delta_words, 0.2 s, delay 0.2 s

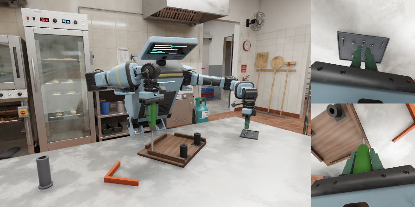R -19 226 849, 0 100 0, -69 0 -72, 34. L 557 373 1153, 0 100 0, 59 0 81, 11. Base. Camera 421, 0 19 98, 100 1 0

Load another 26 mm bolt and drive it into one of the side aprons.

R down 6 close 10 L right 0 B500500500
